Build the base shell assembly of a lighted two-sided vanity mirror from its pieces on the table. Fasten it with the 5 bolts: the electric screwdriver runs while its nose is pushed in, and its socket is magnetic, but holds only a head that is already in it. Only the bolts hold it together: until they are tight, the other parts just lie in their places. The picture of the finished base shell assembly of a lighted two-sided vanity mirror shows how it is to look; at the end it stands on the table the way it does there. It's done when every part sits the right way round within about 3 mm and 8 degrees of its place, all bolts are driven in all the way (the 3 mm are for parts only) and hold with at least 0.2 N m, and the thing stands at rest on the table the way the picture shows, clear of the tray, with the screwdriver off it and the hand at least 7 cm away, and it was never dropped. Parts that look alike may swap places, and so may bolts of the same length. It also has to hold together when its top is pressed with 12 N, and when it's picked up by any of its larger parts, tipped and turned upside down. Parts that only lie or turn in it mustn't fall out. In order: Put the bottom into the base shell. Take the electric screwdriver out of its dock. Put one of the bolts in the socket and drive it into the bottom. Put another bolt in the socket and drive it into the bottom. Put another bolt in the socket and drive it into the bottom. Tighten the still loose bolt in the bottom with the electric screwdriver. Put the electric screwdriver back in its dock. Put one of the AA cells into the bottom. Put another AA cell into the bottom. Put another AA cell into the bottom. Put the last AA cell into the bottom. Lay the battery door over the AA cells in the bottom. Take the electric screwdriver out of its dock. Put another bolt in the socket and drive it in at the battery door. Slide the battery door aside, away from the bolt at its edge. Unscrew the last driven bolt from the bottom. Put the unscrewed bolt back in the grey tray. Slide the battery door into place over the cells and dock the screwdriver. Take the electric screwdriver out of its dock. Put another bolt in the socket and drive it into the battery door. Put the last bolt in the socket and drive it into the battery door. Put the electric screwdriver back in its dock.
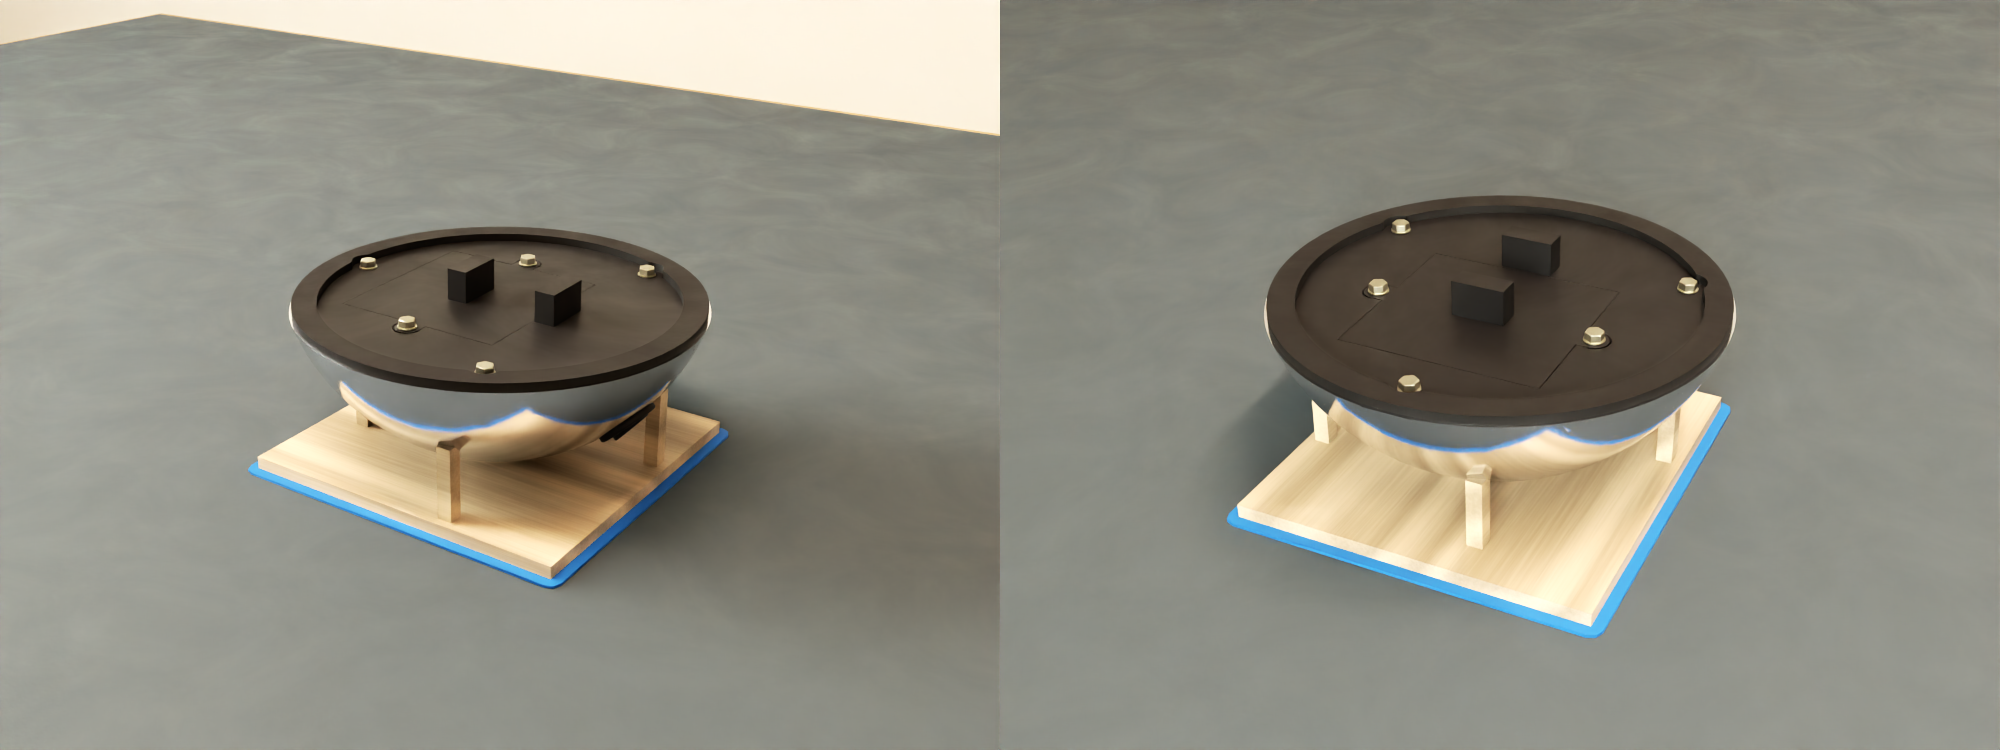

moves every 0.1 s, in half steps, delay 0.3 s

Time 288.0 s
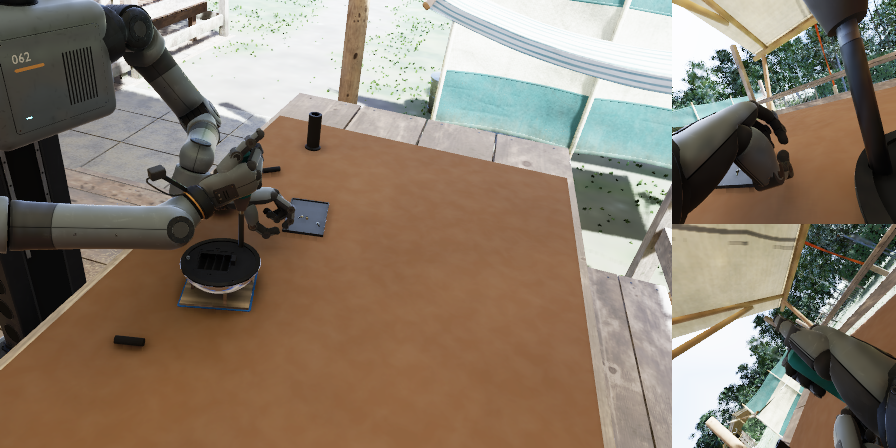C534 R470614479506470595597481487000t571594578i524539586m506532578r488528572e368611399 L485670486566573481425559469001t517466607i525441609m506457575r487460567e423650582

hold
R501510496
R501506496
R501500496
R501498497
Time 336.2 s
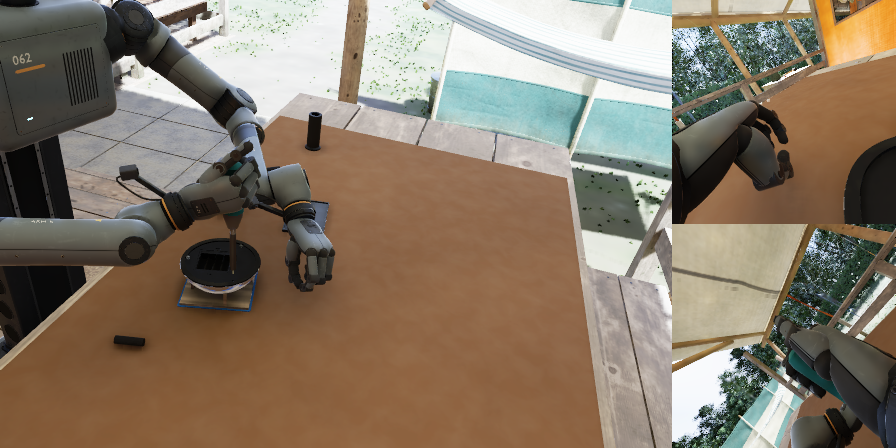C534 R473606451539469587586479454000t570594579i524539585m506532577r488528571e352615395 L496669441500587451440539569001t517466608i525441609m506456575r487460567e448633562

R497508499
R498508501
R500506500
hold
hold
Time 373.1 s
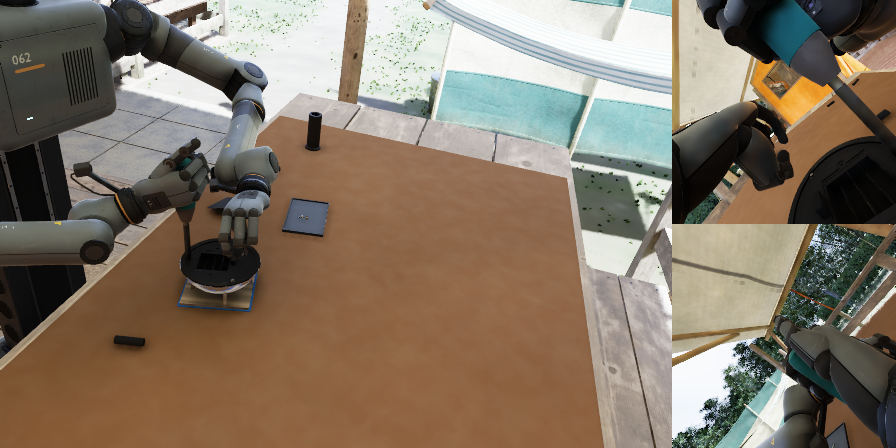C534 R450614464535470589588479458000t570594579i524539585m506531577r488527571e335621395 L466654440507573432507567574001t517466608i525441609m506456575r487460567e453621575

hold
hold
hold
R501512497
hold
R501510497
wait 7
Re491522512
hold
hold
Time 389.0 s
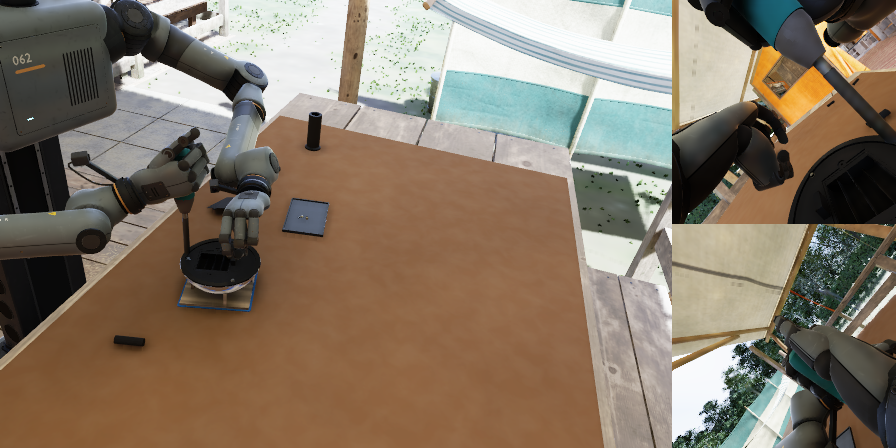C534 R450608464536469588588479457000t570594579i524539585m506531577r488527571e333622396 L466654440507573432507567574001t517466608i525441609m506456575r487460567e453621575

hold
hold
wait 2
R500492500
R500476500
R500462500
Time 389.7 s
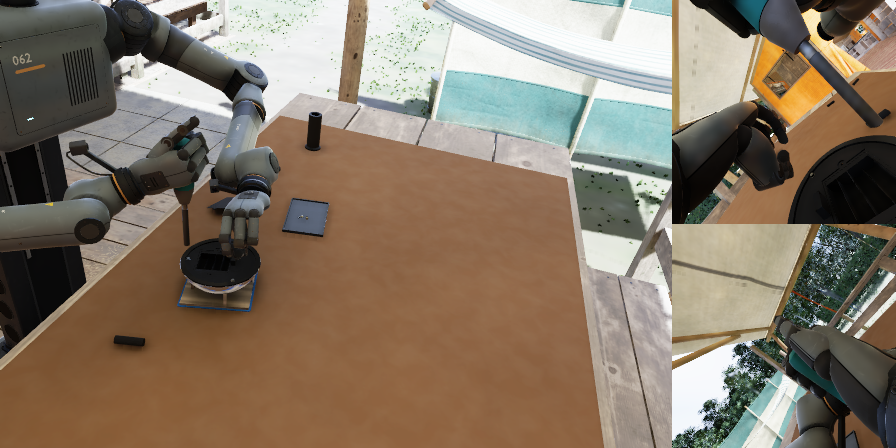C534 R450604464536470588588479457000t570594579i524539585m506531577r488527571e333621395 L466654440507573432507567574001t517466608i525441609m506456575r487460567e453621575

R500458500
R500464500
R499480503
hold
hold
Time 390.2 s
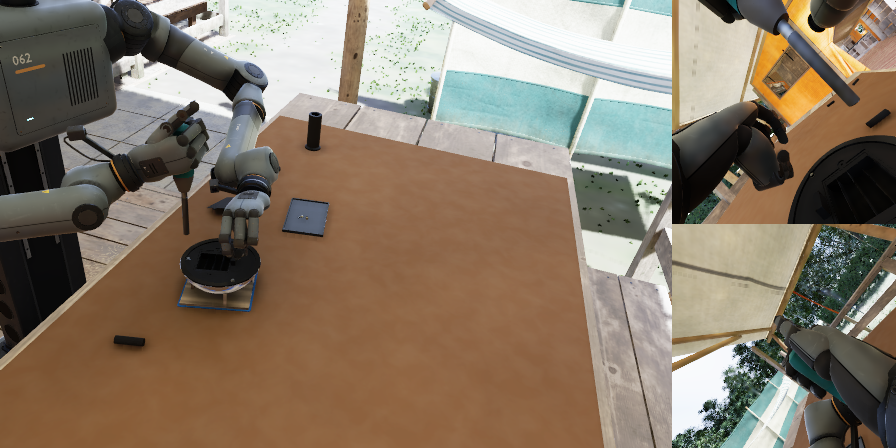C534 R450597464536470588588478457000t570594579i524539585m506531577r488527571e333619395 L466654440507573432507567574001t517466608i525441609m506456575r487460567e453621575

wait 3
R501498502 L501500504 B500500505
R505498509498498501500 L506500511500498500500 B500500512
R509498518498494501500 L512498521500494500500 B500500522
R514498527498492501500 L518500532500492500500 B500500530
R513498531498492501500 L519500536500494500500 B500500538
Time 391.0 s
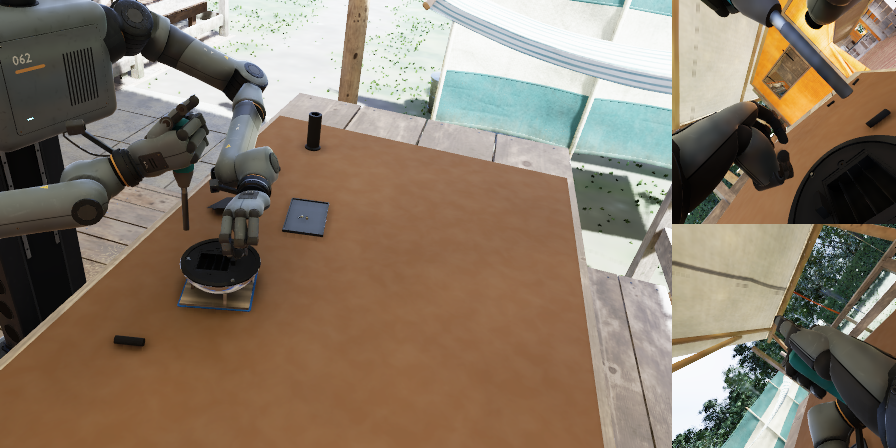C534 R450595464536470589588479457000t570594579i524539585m506531577r488527571e333619394 L467654440507573433507567574001t517466608i525441609m506456575r487460567e453620575

R511498530498494501500 L518500534500494500500 B500500545
R509498526498494501500 L515498531500494500500 B500500551
R507498525498494501500 L510498528500494500500 B500500557
R506498523498494501500 L508498529500494500500 B500500562
R504498522498496501500 L506500528500494500500 B500500568
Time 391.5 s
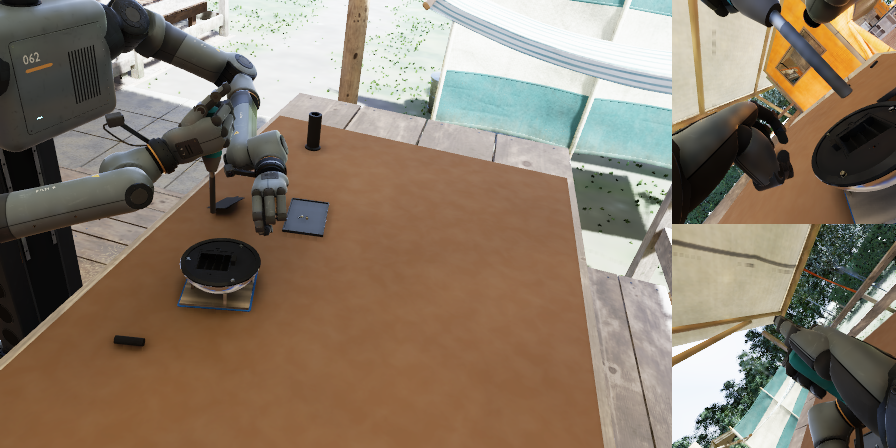C534 R458595484519470594594479474000t570594579i524539585m506531577r488527571e355619395 L479654463519574435494567574001t517466608i525441609m506456575r487460567e442621594

R501498521498496501500 L505500526498494501500 B500500572
R500498519498496501500 L502500525500494500500 B500500577
R500498517498496501500 L501498521 B500500580
R497498516498496501500 L500500517500498500500 B500500582
R498498511 L498498513499498498500 B500500584
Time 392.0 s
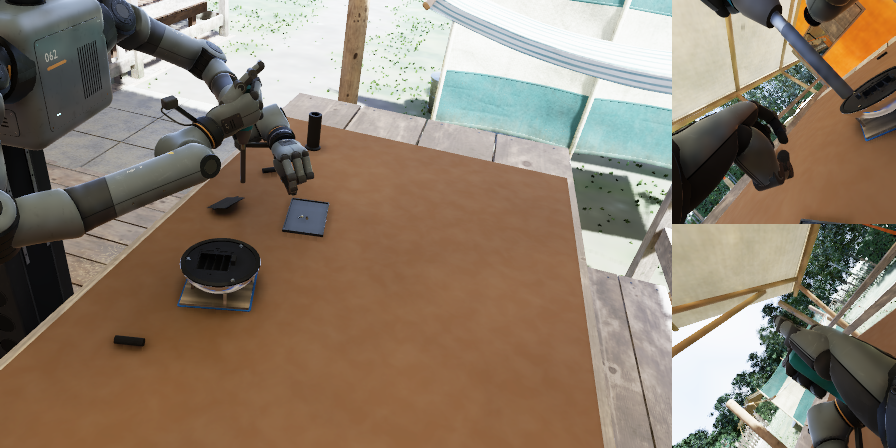C534 R464595518491471595598479502000t570594579i524539585m506531577r488527571e390619404 L489654504537574443472567569001t517466608i525441609m506456575r487460567e417622619

R498498507 L497498510499498498500 B500500584
R497498503 L498498505500498500500 B500500584
B500500583
R499498498 L499500498 B500500580
R501498496 L502500493500502500500 B500500577
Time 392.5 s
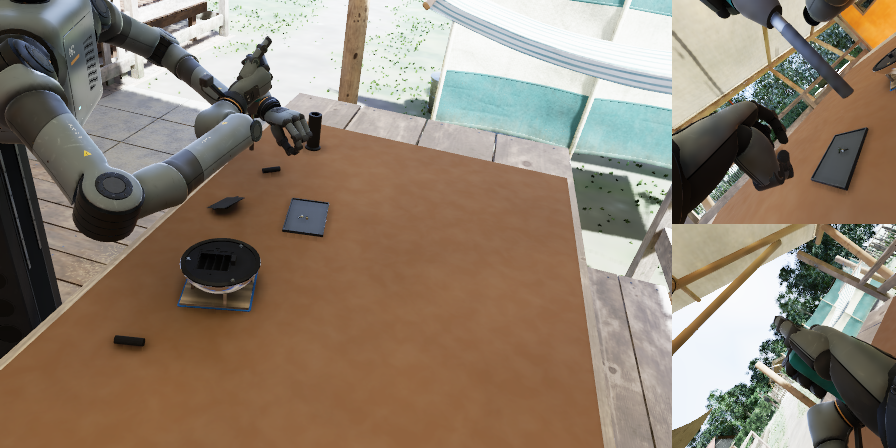C534 R458595558461471587592479534000t570594579i524539585m506531577r488527571e425619426 L486654553554573458452567556001t517466608i525441609m506456575r487460567e380622638

R503498490 L503500490 B500500574
R505498490499502498500 L504500488500502500500 B500500570
R506498487499504498500 L507498483500504500500 B500500565
R507498485500504500500 L512498481 B500500560
R511498483500504500500 L513498478500504500500 B500500552
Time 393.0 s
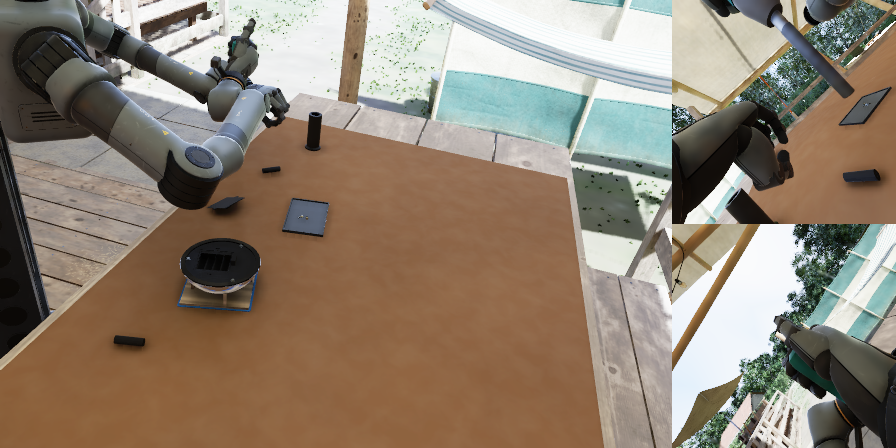C534 R440595591435471570576479561000t570594579i524539585m506531577r488527571e452619457 L469654596564574477436567538001t517466608i525441609m506456575r487460567e338622642

R515498482499506498500 L517500475500506500500 B500500545
R516498479499506498500 L518498474502506499500 B500500537
R518498479499506498500 L520500474500506500500 B500500531
R516498479500506500500 L520498474500506500500 B500500523
R518498479500506500500 L522500473500508500500 B500500515
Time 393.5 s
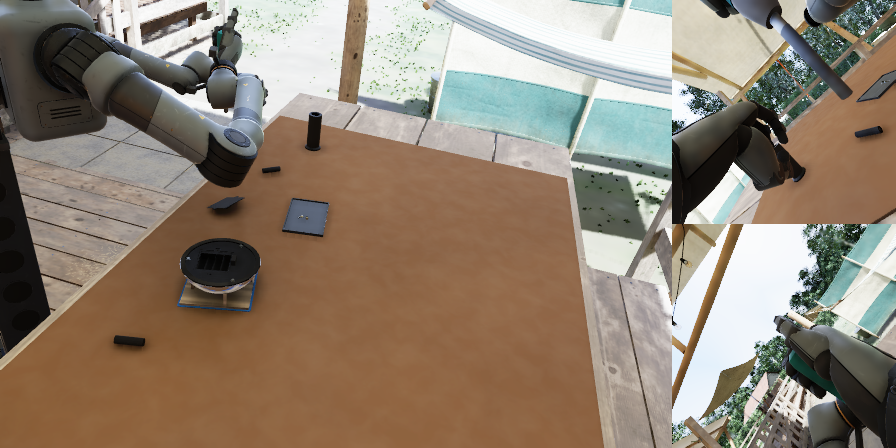C534 R427595605425471559566478572000t570594579i524539585m506531577r488527571e461619474 L455654614567573488431567527001t517466608i525441609m506456575r487460567e321622640

R520498478499508498500 L523500470500508500500
R520498478499508498500 L524498472500506500500
R515498482500506500500 L519498476500506500500
R509498488 L512498485
R504498494 L504500492
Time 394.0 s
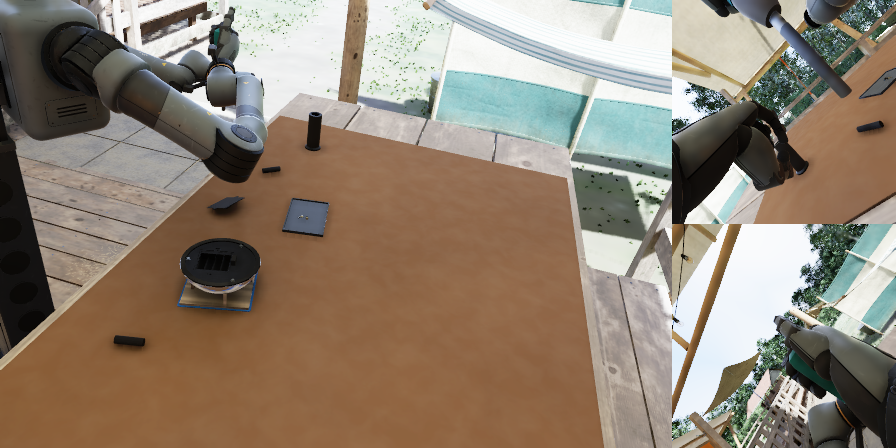C534 R427595606425471559565478573000t570594579i524539585m506531577r488527571e461619474 L454654615567573488431567527001t517466608i525441609m506456575r487460567e321621639

L501500497
hold
hold
hold
hold
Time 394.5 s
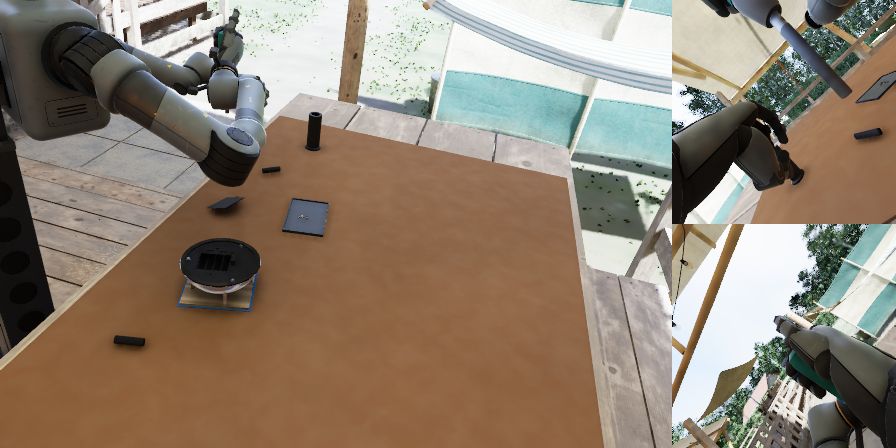C534 R430595602426470561567479571000t570594579i524539585m506531577r488527571e460618470 L458654611566573486432567529001t517466608i525441609m506456575r487460567e325621639

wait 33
R503484501 L497486503500498500500
R510468505499504498500 L492470507500496500500
R526458512499510498500 L483460517500492500500
R541458519500514500500 L473456531500490500500
R559462528500518500500 L463454545500488500500
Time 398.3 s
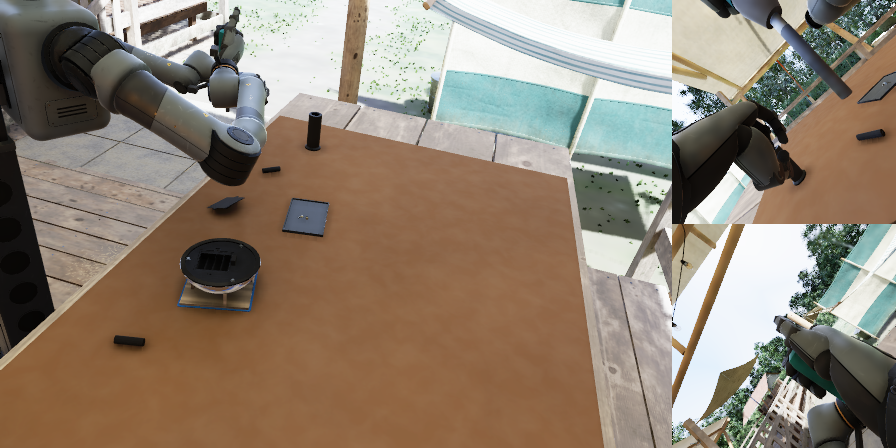C534 R431593603427470561567478571000t570594579i524539585m506531577r488527571e461618470 L458652611567573487432567528001t517466608i525441609m506456575r487460567e325621639

R574470535498522501500 L456454554500486500500
R584478540498524501500 L449456561500486500500
R588484543499524498500 L446458564500486500500
R588490543499524498500 L444462564500486500500
R588496543498524501500 L447468559500486500500
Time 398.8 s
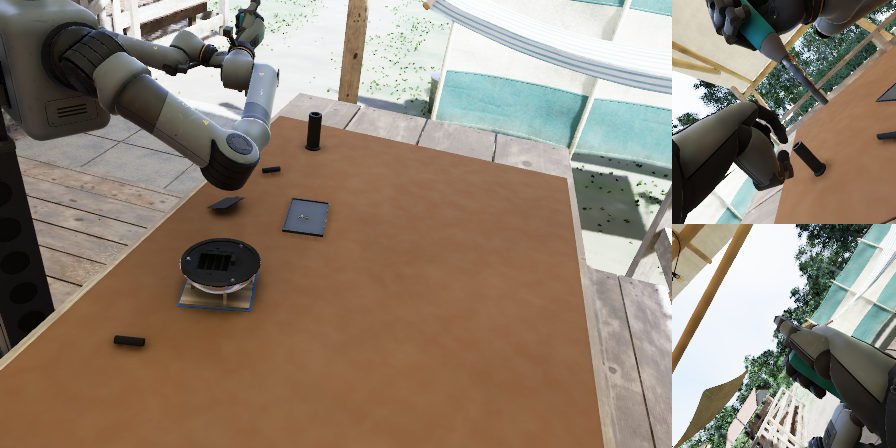C534 R449583611439470573579479558000t570594579i524539585m506531577r488527571e459625477 L447639624568573495429567520001t517466608i525441609m506456575r487460567e311616641

R589502542498524501500 L452472555500486500500
R589508542500524500500 L457476552500488500500
R588514543500522500500 L464480543500490500500
R583522543498520501500 L469484537500490500500
R573526538498518501500 L476488528500490500500
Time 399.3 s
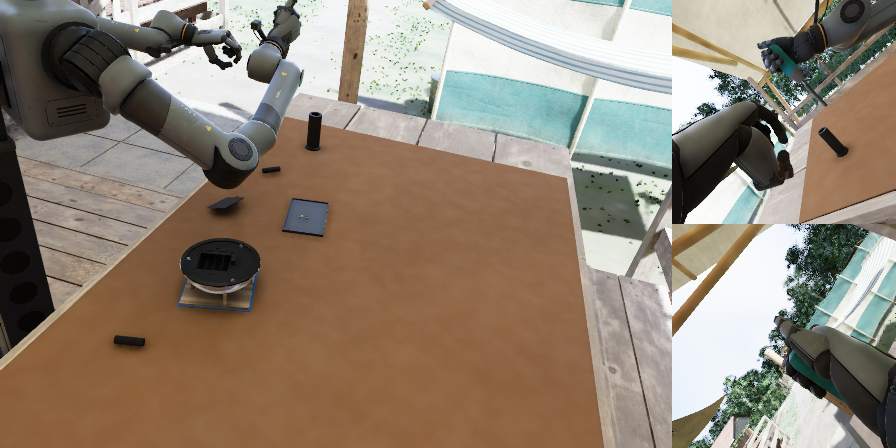C534 R471583622453470583588479542000t570594579i524539585m506531577r488527571e458630489 L434631638568573503427567511001t517466608i525441609m506456575r487460567e298609640

R563532533500516500500 L483492519502492499500
R550534527 L489496510502494499500
R535536520 L497498503
R520532510
R510528503497502499500
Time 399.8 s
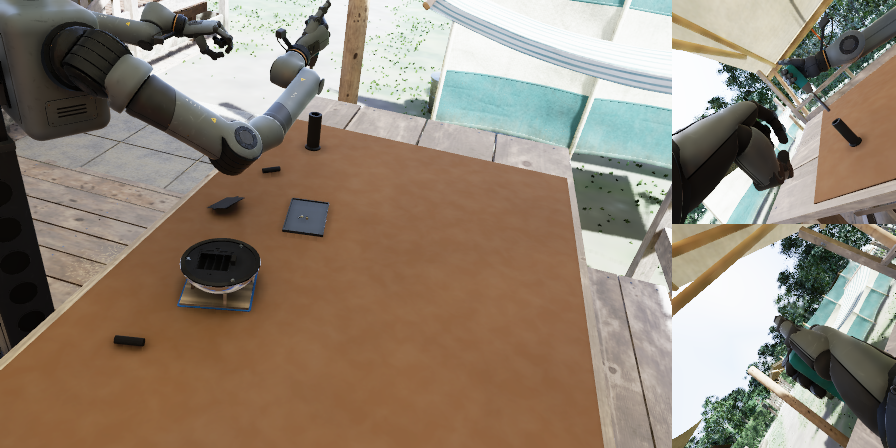C534 R492591633467469589594479527000t570594579i524539585m506531577r488527571e459628502 L427628647567573509426567505001t517466608i525441609m506456575r487460567e291606637

R503516501
R500506500
R497498499498500501500
hold
hold
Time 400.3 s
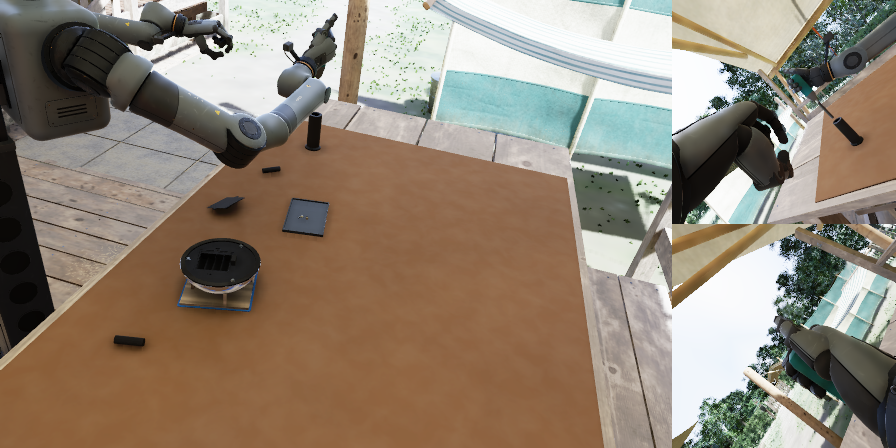C534 R495597635468470590594479526000t570594579i524539585m506531577r488527571e460626504 L428628647567573509426567505001t517466608i525441609m506456575r487460567e291606637

R500498500
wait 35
R499502498
R499506498
R499510498
R499510498
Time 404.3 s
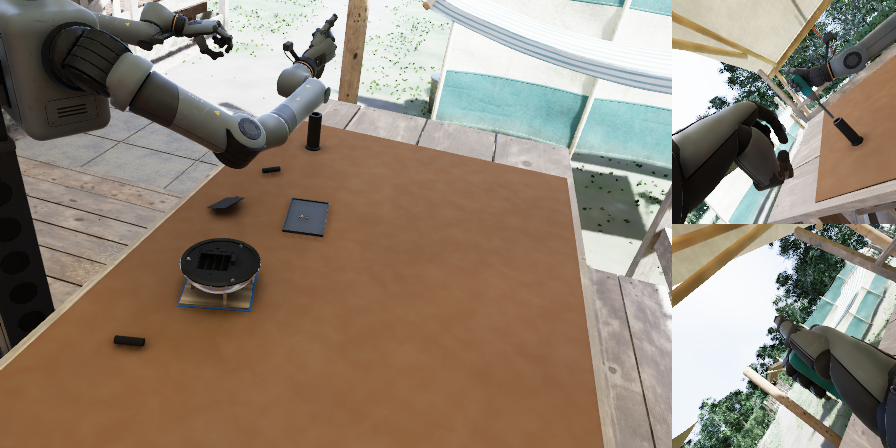C534 R495597635468470590594479526000t570594579i524539585m506531577r488527571e460626504 L428628647567573509426567505001t517466608i525441609m506456575r487460567e291606637

R497510499
R497508499
R497508499
R499508498
R499510498
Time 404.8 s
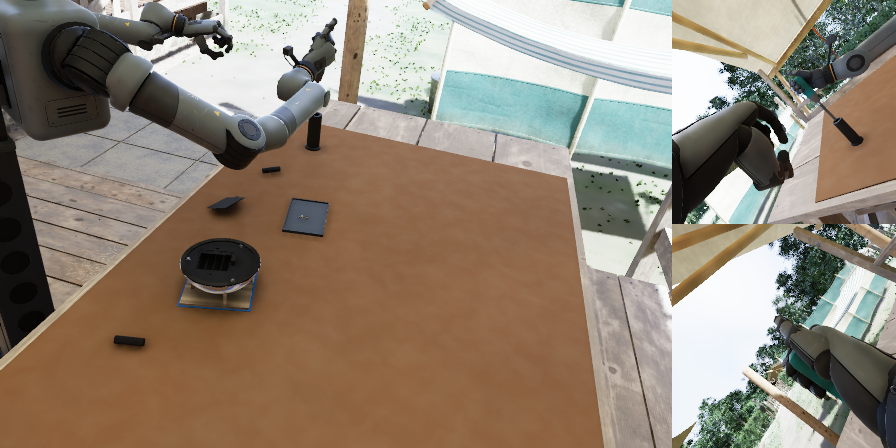C534 R495600634468470590594479526000t570594579i524539585m506531577r488527571e459627503 L428628647567573509426567505001t517466608i525441609m506456575r487460567e291606637

R499508498499500498500
R499506498
hold
hold
hold
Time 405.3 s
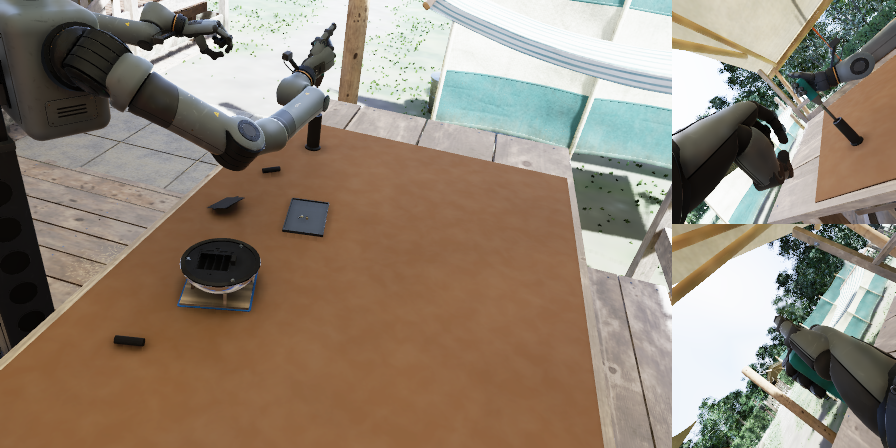C534 R495603634468470590594479526000t570594579i524539585m506531577r488527571e459627503 L428628647567573509426567505001t517466608i525441609m506456575r487460567e291606637

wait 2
R498504501
R498528501
R498554501
R498566501
R498562501
R497552499
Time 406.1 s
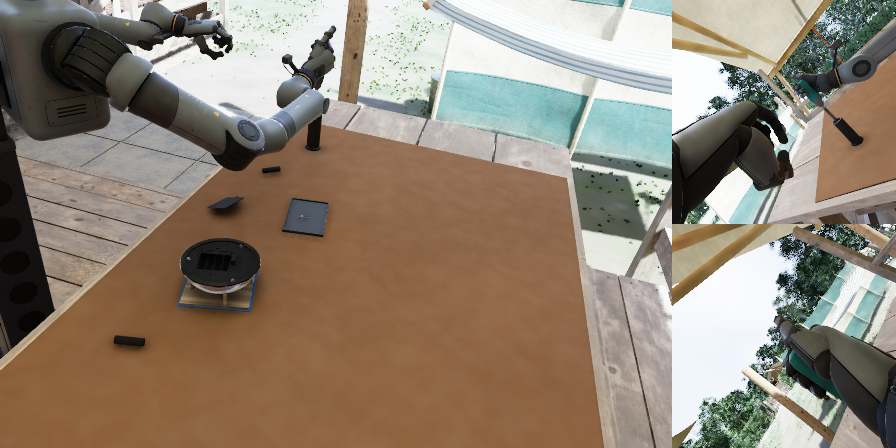C534 R495606634468470590594479526000t570594579i524539585m506531577r488527571e459627503 L428628647567573509426567505001t517466608i525441609m506456575r487460567e291606637

R497540499
R500520500
hold
hold
R497498499
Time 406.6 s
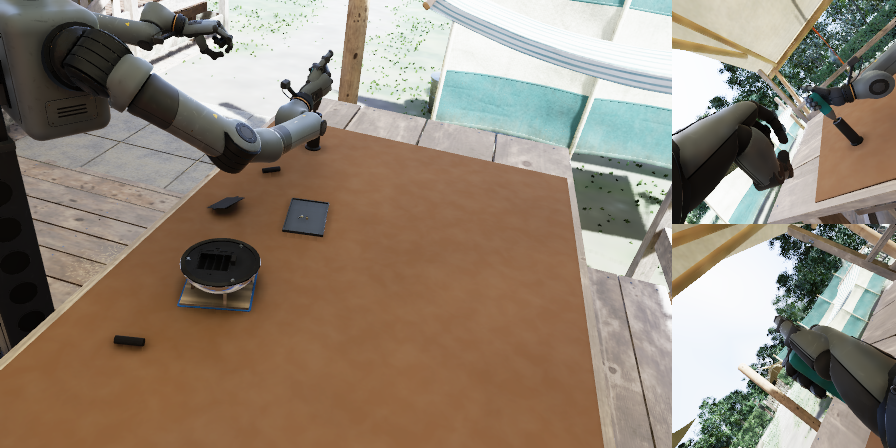C534 R495622634468470590594479526000t570594579i524539585m506531577r488527571e457630505 L428628647567573509426567505001t517466608i525441609m506456575r487460567e291606637

hold
hold
R500500500
R500504500
R499508498
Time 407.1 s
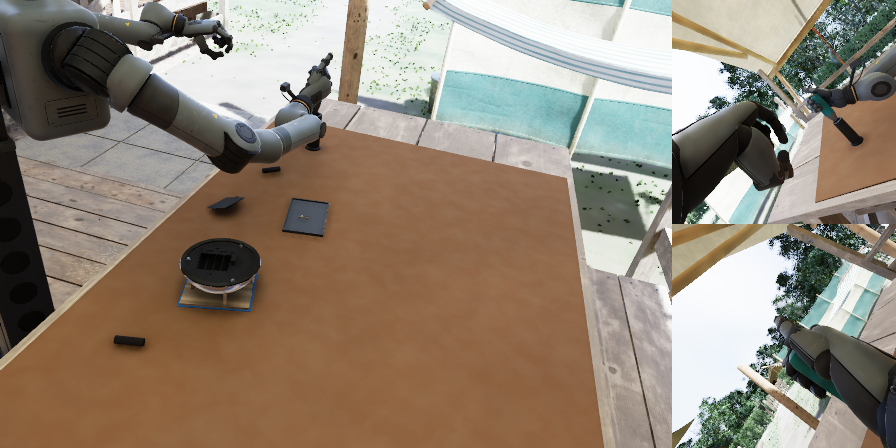C534 R495623634468470590594479526000t570594579i524539585m506531577r488527571e456630506 L428628647567573509426567505001t517466608i525441609m506456575r487460567e291606637

R499508498
R500510500
R500498500
hold
hold
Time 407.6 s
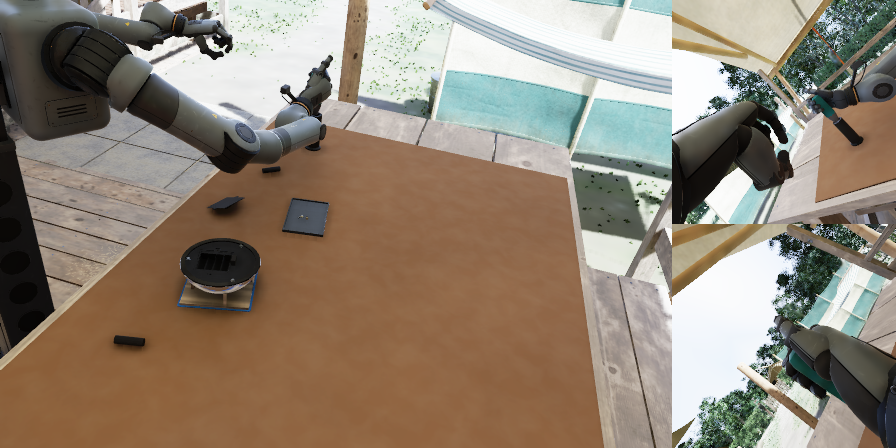C534 R495624634468470590594478526000t570594579i524539585m506531577r488527571e456630506 L428628647567573509426567505001t517466608i525441609m506456575r487460567e291606637

hold
hold
hold
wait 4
R499498498500500500500i500499495m500500494r500501495
Ri501506502m500507507r500507508
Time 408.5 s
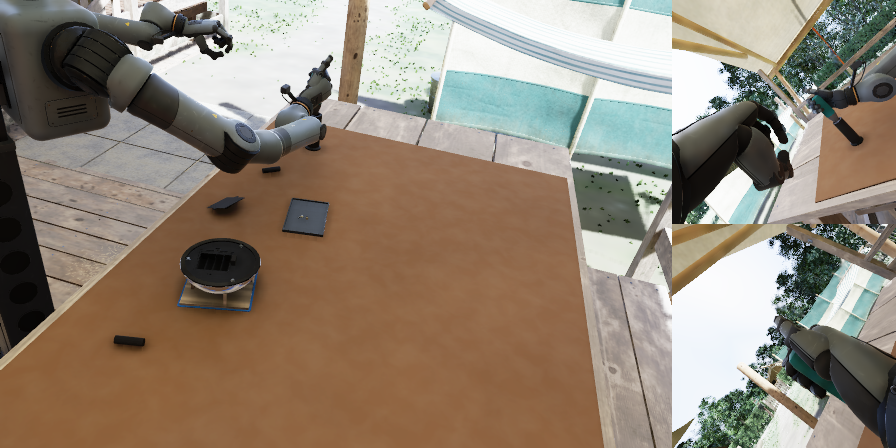C534 R495624634468470590594479527000t570594579i524539585m506531577r488527571e456630506 L428628647567573509426567505001t517466608i525441609m506456575r487460567e291606637

Ri502525515m500528525r498527526
R500498500i503539518m500548531r497544530
Ri503532512m500544524r497542522
Ri502519506m500525510r498527510
Ri501508502m500512502r499513504
R500502500
Rt500499500i500502500
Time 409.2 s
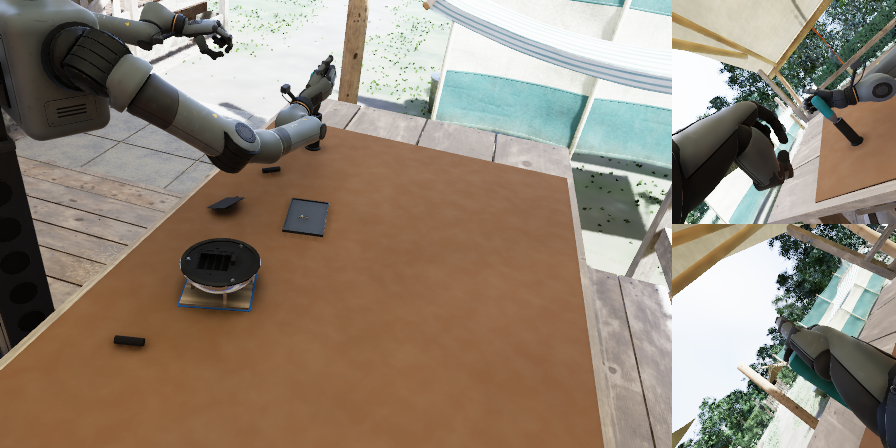C534 R495624634468470590594479526000t567595580i527573603m506573609r485566602e456630506 L427628647567573509426567505001t517466608i525441609m506456575r487460567e291606637

hold
hold
Rt500501500
Rt500501500
hold
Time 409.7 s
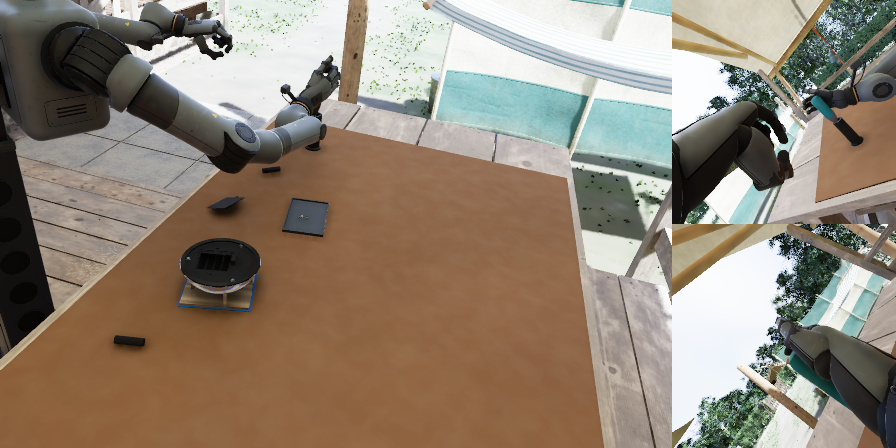C534 R495624634468470590594479527000t567595579i527581605m506585611r484579606e456630506 L427628647567573509426567505001t517466608i525441609m506456575r487460567e291606637

Rt501499500
Rt501499500i500505503m500501501
Rt500499501i502523508m500514507r500506503
Rt503495504i504548501m500541507r498527508
Rt504494504i505554487m500560493r495552500
Rt504494504i504538482m500552482r495554488
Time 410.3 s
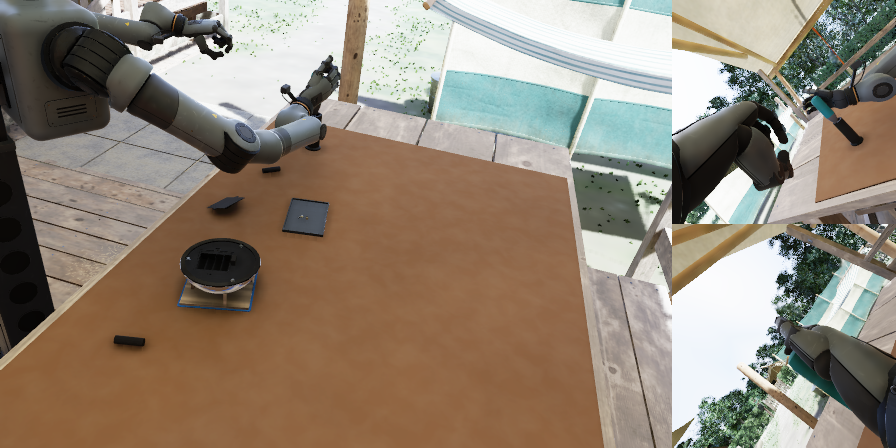C534 R495624634468470590594479527000t568594580i527584607m506586611r484579606e456630506 L428628647567573509426567505001t517466608i525441609m506456575r487460567e291606637

Rt501496504m500528482r496540479
Ri501506493m500512488r498518485
Rr499507493
hold
hold
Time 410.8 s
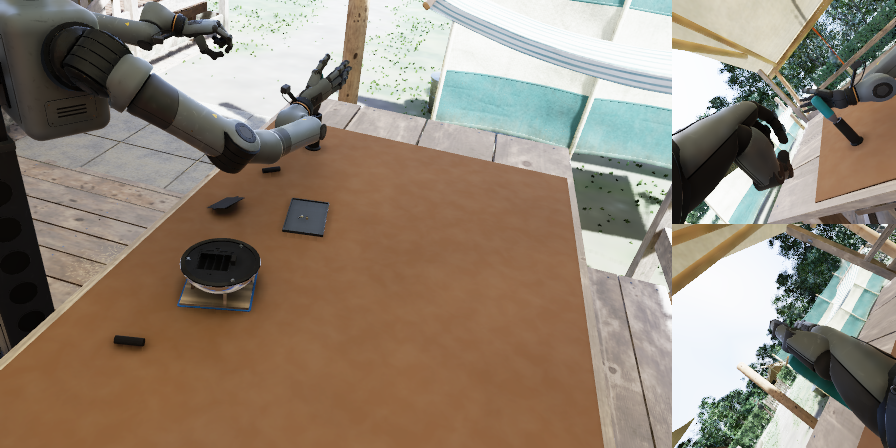C534 R495624634468470590594479527044t571587585i533644595m506653602r478644597e456630506 L428628647567573509426567505001t517466608i525441609m506456575r487460567e291606637

hold
hold
Rt500501499
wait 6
Rt499500501
hold
hold
hold
hold
hold
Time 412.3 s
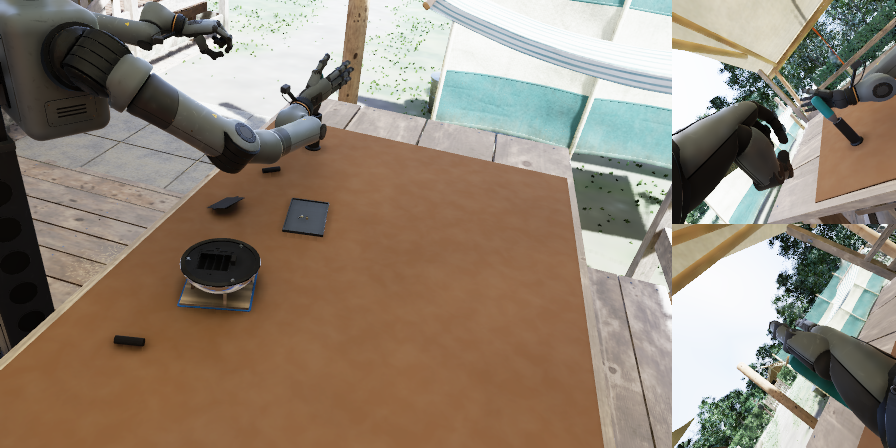C534 R495624634468470590594479527047t571587587i534646593m506657597r478648593e456630506 L427628647567573509426567505001t517466608i525441609m506456575r487460567e291606637

Rt500499500
hold
hold
Rt501500500
hold
hold
hold
Rt499501499
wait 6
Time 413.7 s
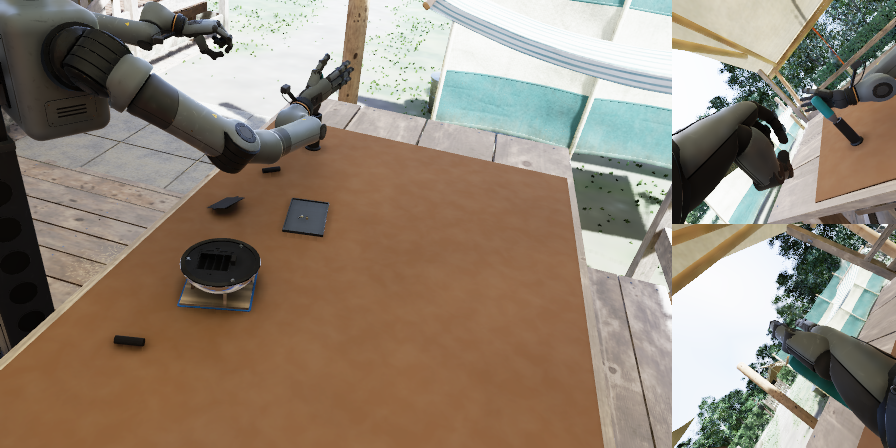C534 R495624634468470590594479527047t571587586i534646593m506657597r478648593e456630506 L427628647567573509426567505001t517466608i525441609m506456575r487460567e291606637

R500500494
R503500484
R509498467
R516494450
R518492438
R517492434
R517492434
R517490434
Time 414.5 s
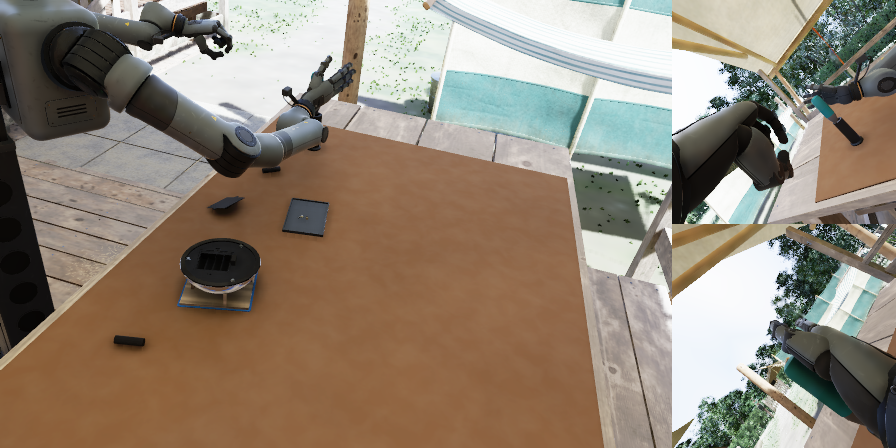C534 R497624627468470590594479526047t571587586i534646593m506657597r478648593e458630499 L427628647567573509426567505001t517466608i525441609m506456575r487460567e291606637

R514492450
R506496476
hold
hold
R500500500
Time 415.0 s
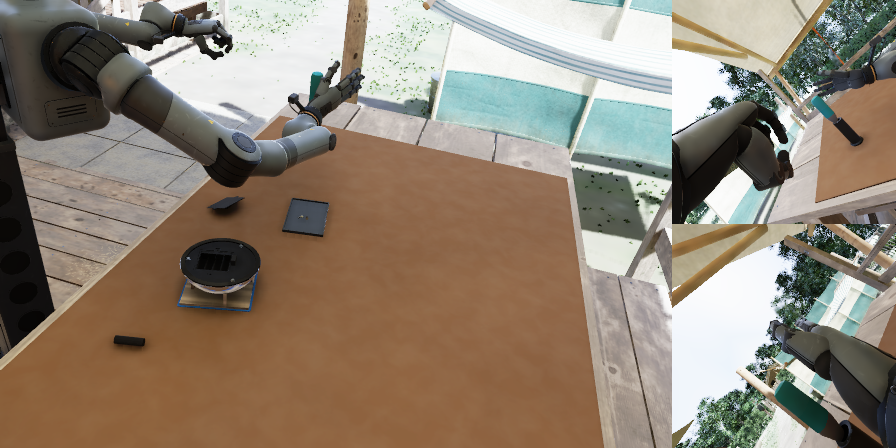C534 R502622610468470590594479526047t571587586i534646593m506657597r478648593e460626484 L428628647568573509426567505001t517466608i525441609m506456575r487460567e291606637

hold
R500498500
R500484500
R500468500
R500460500
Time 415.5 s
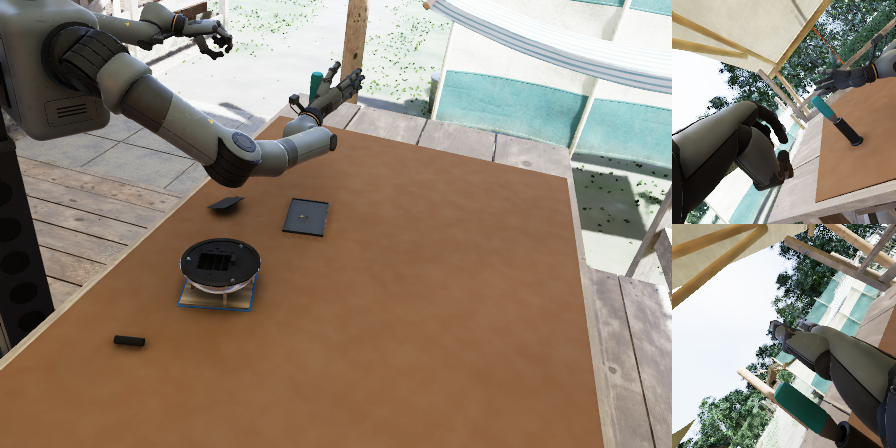C534 R502622610468470590594479527047t571587586i534646593m506657597r478648593e460626484 L427628647567573509426567505001t517466608i525441609m506456575r487460567e291606637

R500462500
R500476500
hold
hold
hold
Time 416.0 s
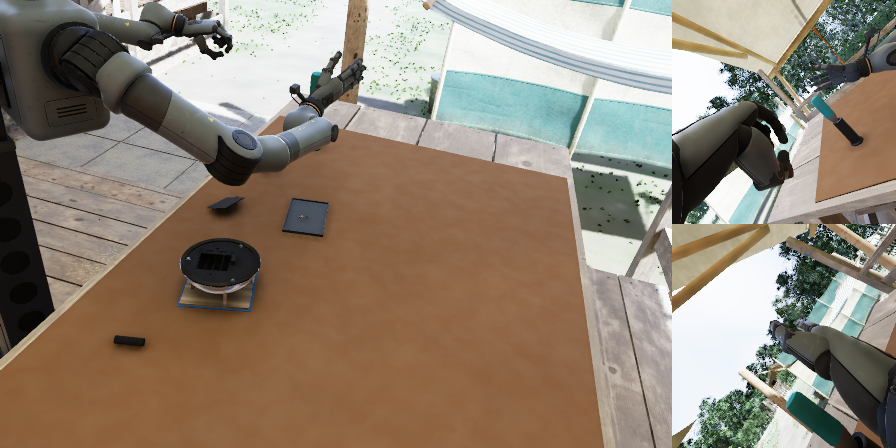C534 R502614610468470590594479527047t571587586i534646593m506657597r478648593e461624482 L427628647567573509426567505001t517466608i525441609m506456575r487460567e291606637

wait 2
R499498498 B500500498
R504498492500502500500 L505500496500502500500 B500500492
R510500480500504500500 L515500488500504500500 B500500483
R518502466500506500500 L527498480500506500500 B500500473
R521502457500506500500 L534498475500506500500 B500500465
R520500455500506500500 L534500475500506500500 B500500459
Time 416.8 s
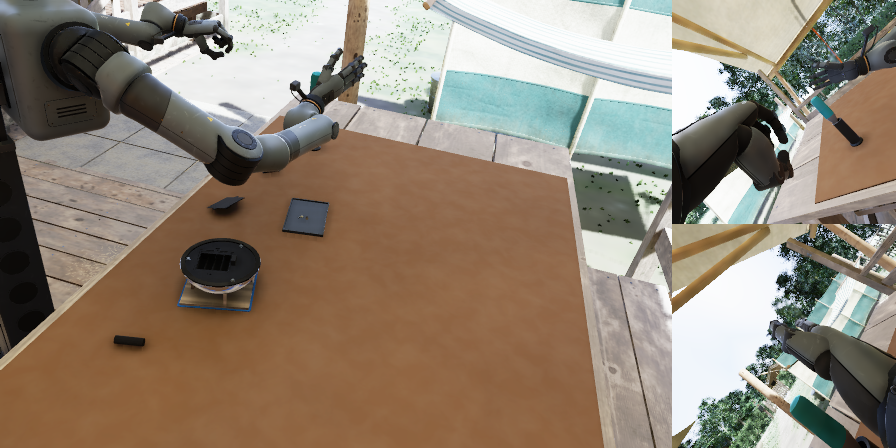C534 R503613608469470590594479525047t571587586i534646593m506657597r478648593e460624481 L429628646568573509426567506001t517466608i525441609m506456575r487460567e292606638

R515500459500506500500 L527500475500508500500 B500500453
R511498464502506499500 L522500477500506500500 B500500447
R509498465502506499500 L520500478500506500500 B500500440
R508500463500506500500 L521500476500506500500 B500500434
R506500464500506500500 L518498474500506500500 B500500429
